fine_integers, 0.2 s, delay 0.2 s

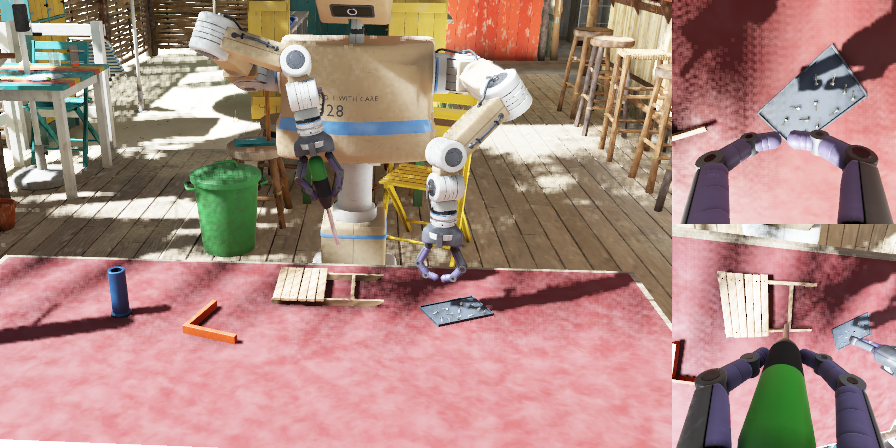R 351 -63 268, 0 20 -98, 0 98 20, 28, tips 0 -22 146, 0 22 147. L 416 211 78, -1 0 -100, 26 96 0, 5, tips 0 12 130, 0 -10 130. Base. Camera 1936 49 828, -93 -5 -37, -5 100 0
35108,-6327,26758,19,31240,3127,2809,0,-2244,14561,0,2225,14661,41579,21101,7822,-4157,-31083,18,514,0,1155,12997,0,-1019,13042,0,0,0

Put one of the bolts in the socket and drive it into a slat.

35111,-6337,26827,20,31250,3111,1354,0,430,13393,0,-1872,12264,43274,20442,3639,-11007,-29445,26,565,0,1108,13026,0,-1074,13074,-1,23,0
